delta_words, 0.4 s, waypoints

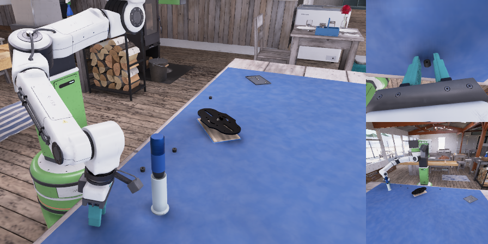R -213 537 532, -19 98 1, -5 0 -100, 30. Base. Camera 557, 0 46 89, 100 0 0

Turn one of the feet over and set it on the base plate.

R right 2 down 6 away 1 tipaway 1 ccw 1 B500500500
